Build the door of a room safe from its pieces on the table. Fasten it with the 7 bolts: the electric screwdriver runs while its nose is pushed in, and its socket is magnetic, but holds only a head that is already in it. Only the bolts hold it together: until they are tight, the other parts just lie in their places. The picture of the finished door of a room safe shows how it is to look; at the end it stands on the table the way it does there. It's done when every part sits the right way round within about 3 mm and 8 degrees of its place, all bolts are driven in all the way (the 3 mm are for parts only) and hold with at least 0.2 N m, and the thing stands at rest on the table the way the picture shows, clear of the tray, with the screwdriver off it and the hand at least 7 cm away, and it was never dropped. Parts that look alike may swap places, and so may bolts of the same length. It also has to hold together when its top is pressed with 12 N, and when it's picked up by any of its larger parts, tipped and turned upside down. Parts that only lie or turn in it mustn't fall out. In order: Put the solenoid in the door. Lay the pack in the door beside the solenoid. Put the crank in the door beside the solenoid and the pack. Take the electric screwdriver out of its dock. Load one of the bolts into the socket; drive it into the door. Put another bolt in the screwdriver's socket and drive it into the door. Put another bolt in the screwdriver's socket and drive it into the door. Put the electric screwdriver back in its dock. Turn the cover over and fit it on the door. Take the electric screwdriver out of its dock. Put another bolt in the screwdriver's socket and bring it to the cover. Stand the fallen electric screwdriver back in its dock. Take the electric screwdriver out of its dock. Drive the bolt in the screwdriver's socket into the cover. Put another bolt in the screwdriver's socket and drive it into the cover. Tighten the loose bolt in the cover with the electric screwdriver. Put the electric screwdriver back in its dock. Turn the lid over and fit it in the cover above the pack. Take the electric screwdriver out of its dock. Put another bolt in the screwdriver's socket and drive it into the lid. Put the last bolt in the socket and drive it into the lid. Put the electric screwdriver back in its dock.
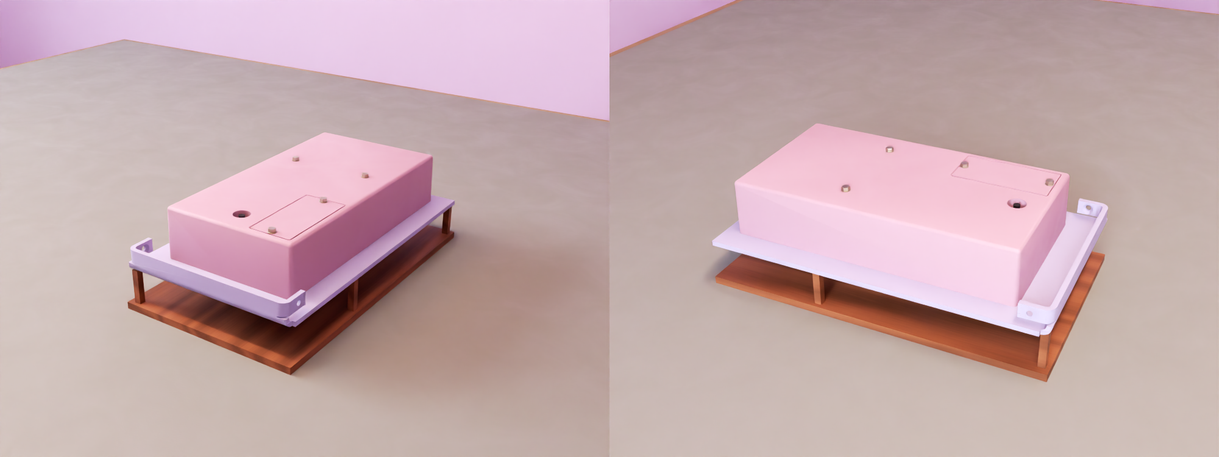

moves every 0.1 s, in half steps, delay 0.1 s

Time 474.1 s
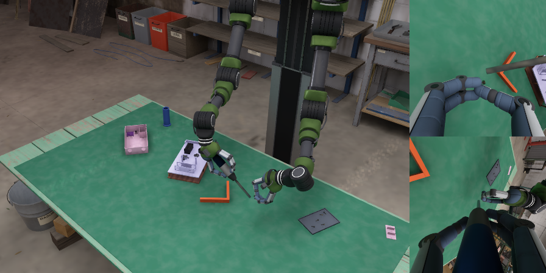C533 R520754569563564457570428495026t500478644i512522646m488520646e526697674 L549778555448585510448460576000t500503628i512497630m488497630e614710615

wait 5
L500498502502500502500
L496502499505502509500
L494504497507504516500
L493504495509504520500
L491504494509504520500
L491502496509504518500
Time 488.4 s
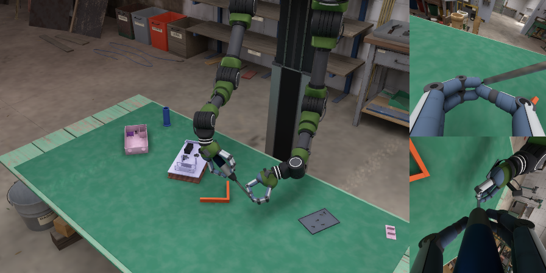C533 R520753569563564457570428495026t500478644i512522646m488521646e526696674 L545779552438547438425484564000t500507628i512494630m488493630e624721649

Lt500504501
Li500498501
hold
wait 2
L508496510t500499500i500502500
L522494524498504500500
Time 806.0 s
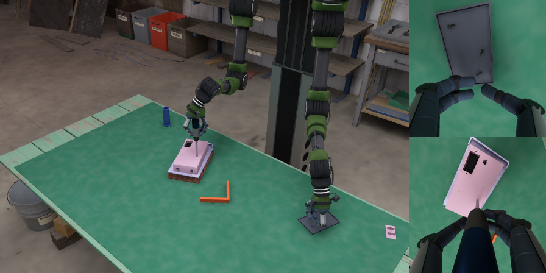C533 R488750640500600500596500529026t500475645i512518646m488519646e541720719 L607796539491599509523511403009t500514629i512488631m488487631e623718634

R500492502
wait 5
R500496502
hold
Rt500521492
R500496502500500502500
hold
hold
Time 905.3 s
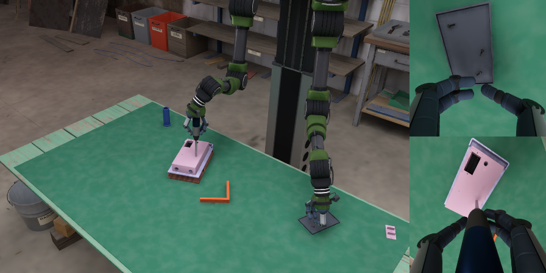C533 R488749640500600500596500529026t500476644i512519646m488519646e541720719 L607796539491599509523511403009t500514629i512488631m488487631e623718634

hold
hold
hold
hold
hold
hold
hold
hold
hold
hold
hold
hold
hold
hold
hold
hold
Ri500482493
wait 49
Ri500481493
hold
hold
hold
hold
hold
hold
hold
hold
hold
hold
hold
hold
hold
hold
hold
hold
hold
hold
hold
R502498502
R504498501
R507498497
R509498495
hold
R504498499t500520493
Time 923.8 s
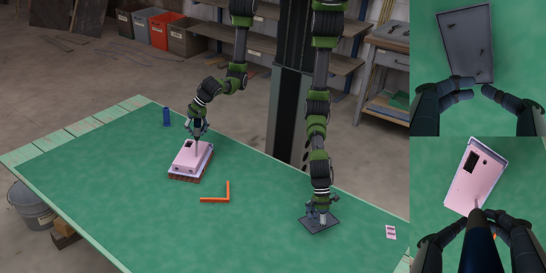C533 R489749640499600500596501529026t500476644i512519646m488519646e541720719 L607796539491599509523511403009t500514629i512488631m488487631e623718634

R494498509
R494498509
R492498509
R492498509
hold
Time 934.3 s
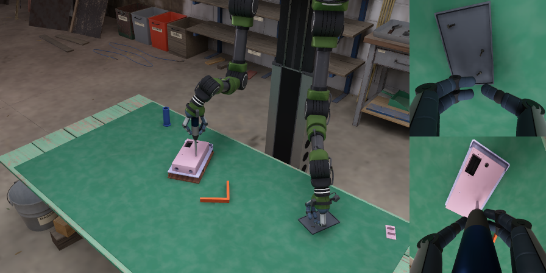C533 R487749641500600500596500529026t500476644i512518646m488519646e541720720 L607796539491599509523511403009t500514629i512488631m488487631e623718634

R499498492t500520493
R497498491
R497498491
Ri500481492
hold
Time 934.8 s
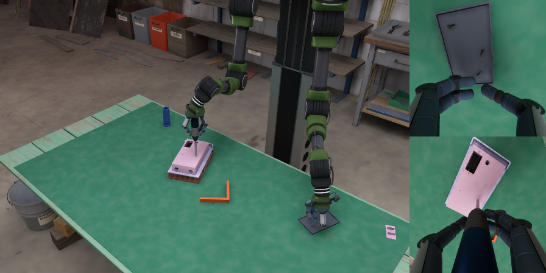C533 R486749639500600500596500529026t500475644i512518646m488519646e540720718 L607796539491599509523511403009t500514629i512488631m488487631e623718634

Rm500486495
hold
hold
hold
hold
hold
hold
hold
hold
hold
hold
hold
hold
hold
hold
hold
hold
hold
hold
hold
hold
hold
hold
hold
hold
hold
hold
hold
hold
hold
hold
hold
hold
Ri500482493
hold
hold
hold
hold
hold
hold
hold
hold
hold
hold
hold
hold
Rt500521492
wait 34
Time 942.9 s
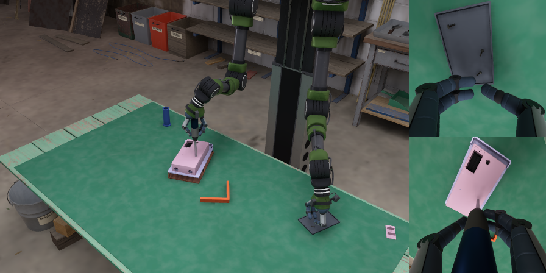C533 R486749639500600500596500529026t500475644i512518646m488519646e540720718 L607796539491599509523511403009t500514629i512488631m488487631e623718634

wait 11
R503496505
R505496507
R506496509
R506498509
R506496509
R506496509
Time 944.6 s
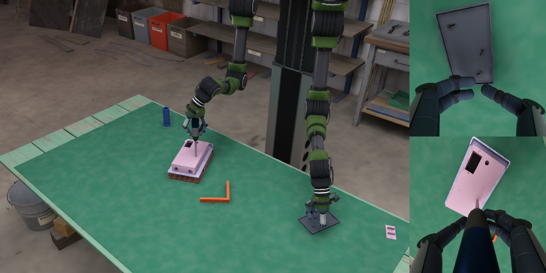C533 R487749640500600500596500529026t500476644i512518646m488519646e541720719 L607796539491599509523511403009t500514629i512488631m488487631e623718634

R508496510i500482493
R508496510
R508498512
R506498511
R505498509m500485495
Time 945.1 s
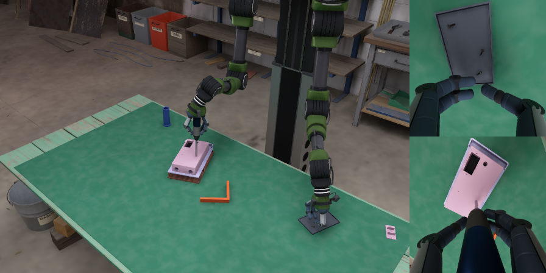C533 R489749641499600500596501529026t500476644i512519646m488519646e542720721 L607796539491599509523511403009t500514629i512488631m488487631e623718634

hold
hold
hold
hold
hold
hold
hold
hold
hold
hold
hold
hold
Ri500481492
hold
hold
hold
hold
hold
hold
hold
hold
hold
hold
hold
hold
hold
hold
Rm500484494
hold
hold
hold
Rt500519493
hold
hold
hold
hold
hold
hold
hold
hold
hold
hold
hold
hold
Ri500480492
hold
hold
hold
hold
hold
hold
hold
hold
hold
hold
hold
hold
hold
Rt500519494
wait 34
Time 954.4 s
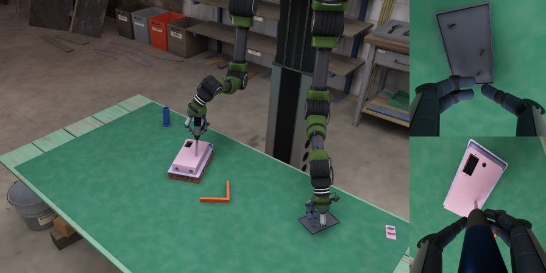C533 R489749641499600500596501529026t500476644i512519646m488519646e542720721 L607796539491599509523511403009t500514629i512488631m488487631e623718634

hold
hold
Ri500480491
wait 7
R500498502
R498498500
R496498497
R494498497
R494498497m500484494
R492498497
R492498497
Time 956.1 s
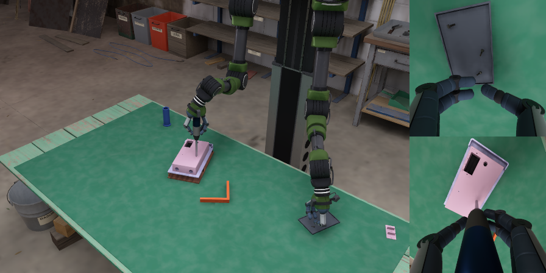C533 R488749640499600500596501529026t500476644i512518646m488519646e541720720 L607796539491599509523511403009t500514629i512488631m488487631e623718634

R493498495i500481492
R495498495
R495498495
R497498495
hold
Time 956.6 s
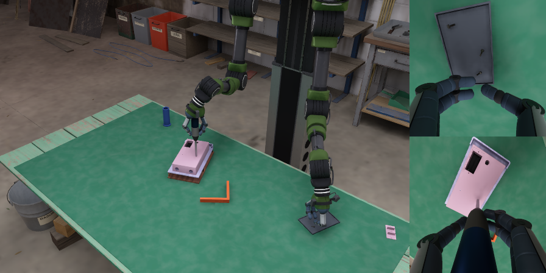C533 R487749639500600500596500529026t500475645i512518646m488519646e540720718 L607796539491599509523511403009t500514629i512488631m488487631e623718634

R498498500m500485495
hold
Rt500521493i500482493
hold
hold
hold
hold
hold
hold
hold
hold
hold
hold
hold
hold
Rt500521492
hold
hold
hold
hold
hold
hold
hold
hold
hold
hold
hold
hold
Rm500486495
Ri500483494
hold
hold
hold
hold
hold
hold
hold
hold
hold
hold
hold
hold
hold
hold
hold
hold
hold
hold
hold
Rt500522492
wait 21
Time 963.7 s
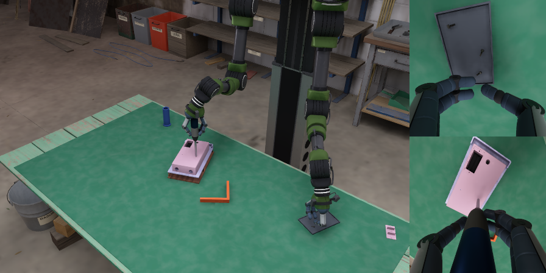C533 R486749639500600500596500529026t500475645i512518646m488519646e540720718 L607796539491599509523511403009t500514629i512488631m488487631e623718634

hold
hold
hold
hold
Rt500522491i500484494
hold
hold
Ri500483494
Rt500521492
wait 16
R501496504
hold
R503496507
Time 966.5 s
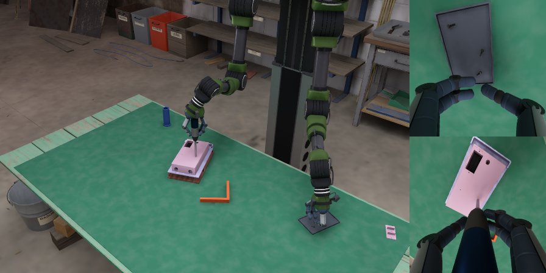C533 R487749639500600500596500529026t500476644i512519646m488519646e540720718 L607796539491599509523511403009t500514629i512488631m488487631e623718634

R505496507
R505496507
R503496507
R501494504
hold
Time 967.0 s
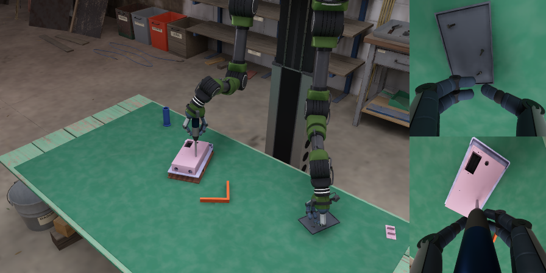C533 R487749640500600500596500529026t500476644i512519646m488519646e541720719 L607796539491599509523511403009t500514629i512488631m488487631e623718634

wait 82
Rm500485494
hold
hold
hold
hold
hold
hold
hold
hold
hold
hold
hold
hold
hold
hold
hold
hold
R501496504
R503496507
hold
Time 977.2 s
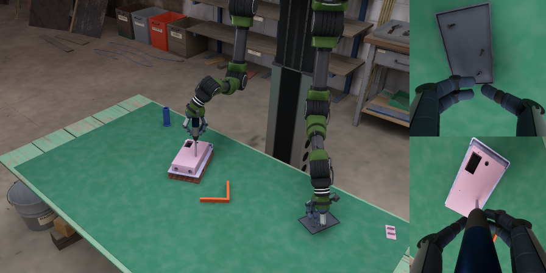C533 R487749640500600500596500529026t500476644i512519646m488519646e541720719 L607796539491599509523511403009t500514629i512488631m488487631e623718634

R503498505
R503500505
Rm500484494
R501500504
R502500502
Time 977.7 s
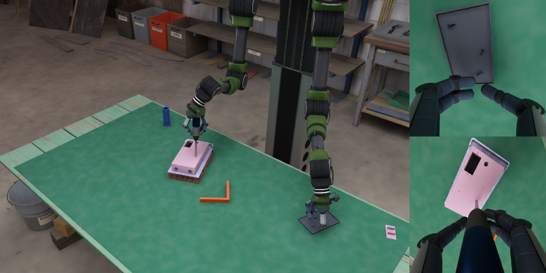C533 R488749640499600500596501529026t500476644i512519646m488519646e541720719 L607796539491599509523511403009t500514629i512488631m488487631e623718634

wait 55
Ri500482493
Rt500520493
hold
hold
hold
hold
hold
hold
hold
hold
hold
hold
hold
hold
hold
hold
hold
hold
hold
hold
hold
hold
hold
hold
hold
hold
hold
hold
hold
hold
hold
hold
hold
hold
hold
hold
hold
hold
hold
hold
hold
hold
hold
hold
R503498505
R505498505
R507498505
R505496505
R503494505
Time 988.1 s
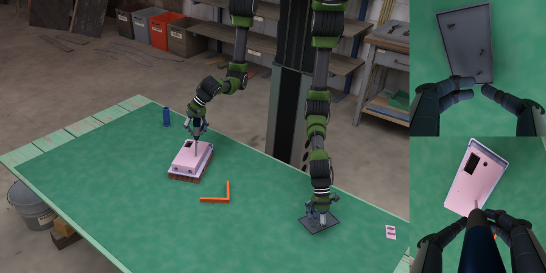C533 R488749640499600500596501529026t500476644i512519646m488519646e541720720 L607796539491599509523511403009t500514629i512488631m488487631e623718634

R501492504
hold
hold
hold
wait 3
Ri500481493
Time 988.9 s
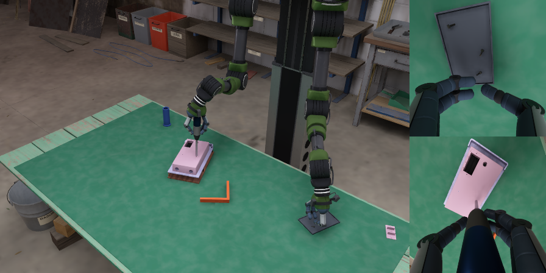C533 R489749641499600500596501529026t500476644i512519646m488519646e541720720 L607796539491599509523511403009t500514629i512488631m488487631e623718634

hold
hold
hold
hold
hold
hold
hold
hold
hold
hold
hold
hold
hold
hold
hold
hold
hold
hold
hold
hold
hold
hold
hold
hold
hold
hold
hold
hold
hold
hold
hold
hold
hold
hold
hold
hold
hold
hold
hold
hold
hold
Rt500519494
hold
Ri500481492
Rt500520493
R502496502
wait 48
R500496502
R496496501
R493496503
R491496503
R493496503
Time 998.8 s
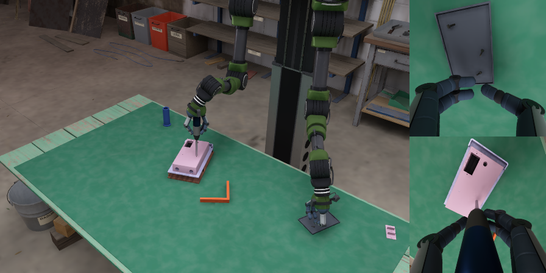C533 R488749641499600500596501529026t500476644i512519646m488519646e541720720 L607796539491599509523511403009t500514629i512488631m488487631e623718634

R496496501
hold
R500498502
R500500502
hold
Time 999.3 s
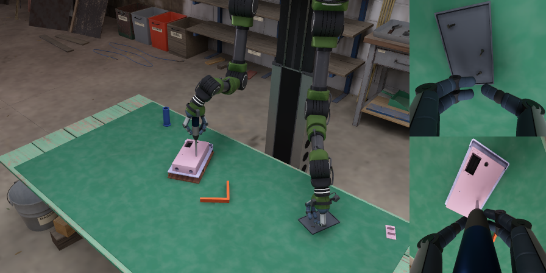C533 R487749640500600500596500529026t500476644i512519646m488519646e541720719 L607796539491599509523511403009t500514629i512488631m488487631e623718634

R500500502
R500500502
hold
hold
hold
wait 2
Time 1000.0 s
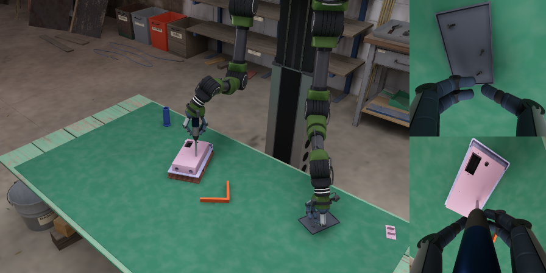C533 R487749640500600500596500529026t500476644i512519646m488519646e541720719 L607796539491599509523511403009t500514629i512488631m488487631e623718634

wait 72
Rm500485495
hold
hold
hold
hold
hold
hold
hold
hold
hold
hold
hold
hold
hold
hold
hold
hold
hold
hold
hold
hold
hold
R500500502
R502504502
R501506504
R501508504
hold
R500508502
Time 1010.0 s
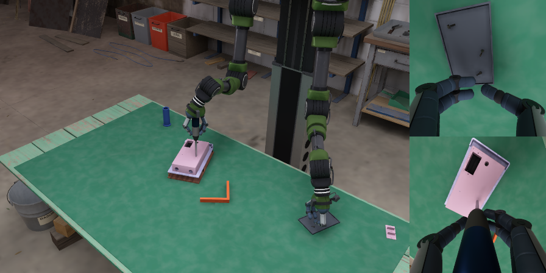C533 R487750640499600500596501529026t500476644i512518646m488519646e541720719 L607796539491599509523511403009t500514629i512488631m488487631e623718634

R500508502
hold
hold
hold
Ri500482493
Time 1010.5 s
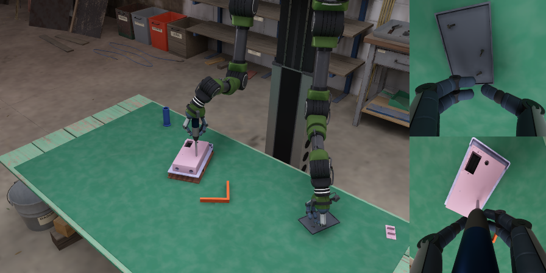C533 R487750640500600500596500529026t500476644i512518646m488520646e541720719 L608796539491599509523511403009t500514629i512488631m488487631e623718634

Rm500483494
hold
Ri500485494m500480493
Ri500489496m500476492
Ri500499501m500469489
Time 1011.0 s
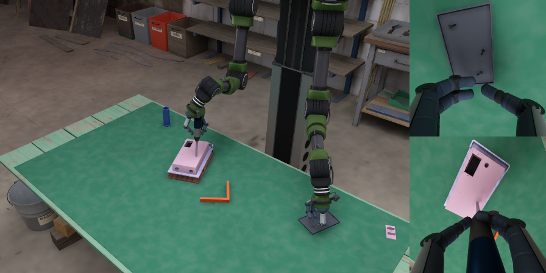C533 R487750642500600501595500530014t500484642i512503640m488526648e541720720 L607795539491599509523511403009t500514629i512488631m488487631e623718633

Rt500509497i500499501m500474492
Rt500509497m500477493
R500504498500502500500t500492505i500513505m500504502
hold
R501498506t500491505m500511504
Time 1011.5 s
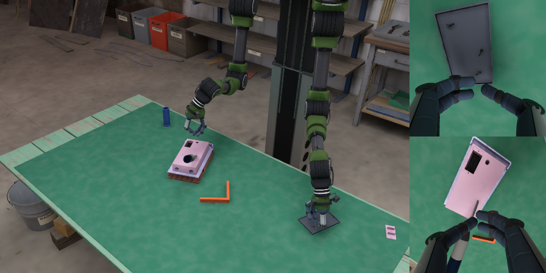C533 R487751640500600500596500529010t500485644i512512645m488512645e541720719 L607796538491599509523511403009t500514629i512488631m488487631e623718634

hold
hold
hold
hold
hold
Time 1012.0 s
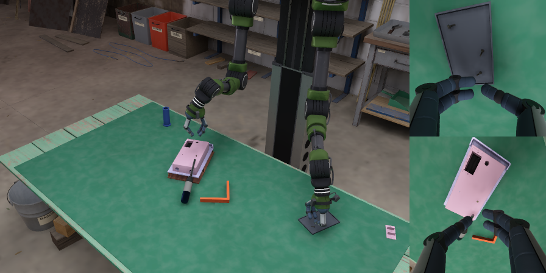C533 R487751640500600500596500529018t500482646i512516646m488517646e541720719 L607796539491599509523511403009t500514629i512488631m488487631e623718634

hold
hold
hold
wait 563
R500494502 L500492502
R500478502 L500476502
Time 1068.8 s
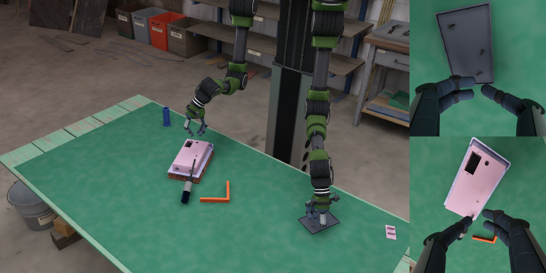C533 R487751640500600500596500529018t500482646i512516646m488517646e541720719 L607795539491599509523511403009t500514629i512488631m488487631e623718634

R499456504 L500452502
R499430504 L502424502
R499408504 L502400500
R498394502 L502382500
R498392502 L502374502
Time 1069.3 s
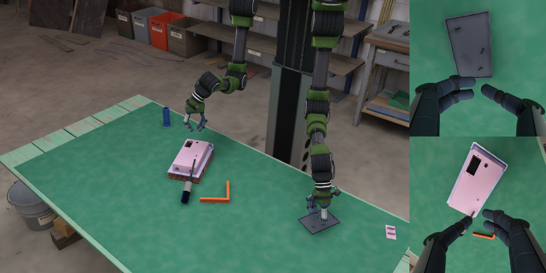C533 R487738640500600500596500529018t500482646i512516646m488517646e539719715 L608781538491599509523511403009t500514629i512488631m488487631e624719636

R498402502 L499372504
R500418502 L499372504
R502438502 L497374504
R502454502 L497380504
L500392502
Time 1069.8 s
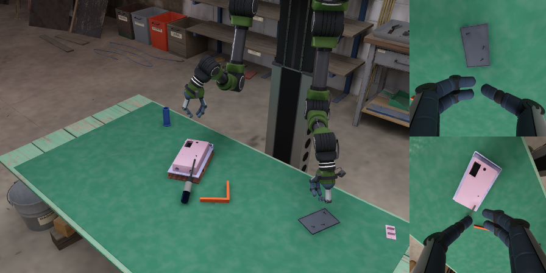C533 R487723640500600500596500529018t500482646i512516646m488517646e535717708 L607759538491599509523511403009t500514629i512488631m488487631e624718634

L500410502
L502432502
L502452502
L502470502
hold
